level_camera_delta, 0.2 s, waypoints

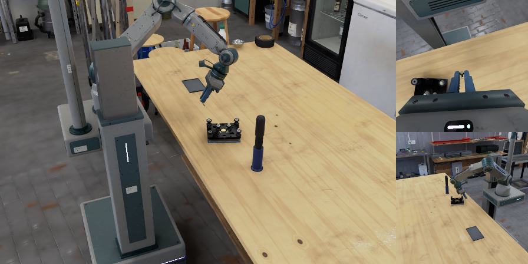R 12 879 1655, -49 87 -3, -14 -4 99, 11. Base. Camera 1006, -1 54 84, 100 1 0

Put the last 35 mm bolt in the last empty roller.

R523501406494504529489 B500500500
